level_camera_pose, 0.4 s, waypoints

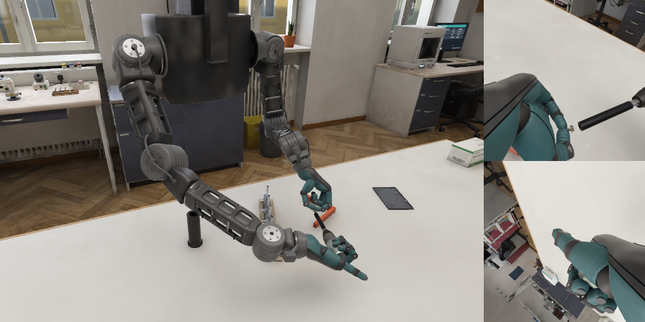R 292 505 561, 86 -49 12, 50 86 -11, 0, tips 65 95 80, 22 33 66, 5 31 60, -11 31 64. L 228 572 762, -22 77 -60, -97 -20 10, 0, tips 17 -40 106, 19 -54 108, 6 -44 68, -10 -42 60. Base. Camera 685, 1 46 89, 100 -1 0
R573626390586451512550586489000t500500500i500500500m500500500r500500500 L557643441478577440403480510000t500500500i500500500m500500500r500500500 B500500500

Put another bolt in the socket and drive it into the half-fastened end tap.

R573626390586451512550586488000t498501500i500503496m500504498r499503496 L557642440476576440403478511000t500499499i500502498 B501500500
